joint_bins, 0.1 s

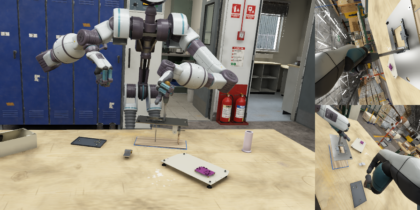R joints 39 59 -16 124 63 -76 9, 595 -299 275, 0 0 -100, 86 50 0, 0, tips 24 46 134, 27 71 136, 9 54 93. L joints 61 35 -68 123 -14 -75 0, 694 45 255, 77 49 -40, -56 83 -6, 0, tips 85 -118 98, 31 -40 85, 7 -44 69. Torso joints 518. Base. Camera 1966 -312 532, -95 20 -24, 19 98 6

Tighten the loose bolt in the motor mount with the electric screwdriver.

128 128 128 128 128 128 128 0 128 128 128 128 128 128 128 128 128 128 128 128 129 128 127 128 0 128 128 128 128 128 128 128 128 128 128 128 128 128
